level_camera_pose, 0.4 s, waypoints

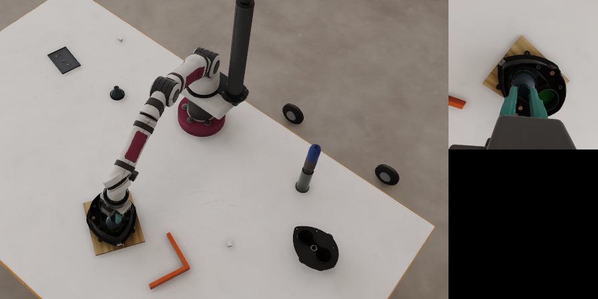R -226 1539 785, -13 99 10, -81 -16 56, 18. Camera 1655, 5 83 56, 100 -6 0
R444885446487599510419484556018

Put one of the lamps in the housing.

R444886446487599510419484556000
